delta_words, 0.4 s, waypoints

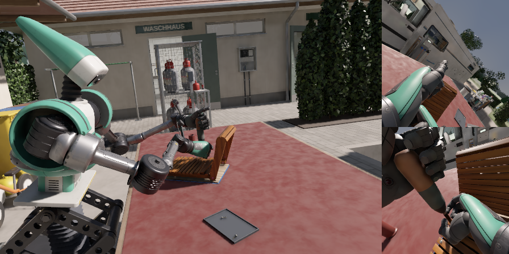R 21 409 1227, 4 57 82, 100 0 -5, 4, tips 18 33 106, 18 61 108, 7 43 75, -10 40 66, -22 39 59. L 24 249 1156, 10 7 -99, -98 16 -9, 0, tips 58 -98 79, 22 -46 69, 4 -42 78, -12 -41 78, -28 -44 75. Base. Camera 481, -2 22 97, 100 9 0

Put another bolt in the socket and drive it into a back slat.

R near 1 tipaway 0 open 1t500500500i500499500m500500500r500500500l500500500 L down 1 ccw 1 open 1t506503501i500487520m501482515r500485511l499491500 B500500500
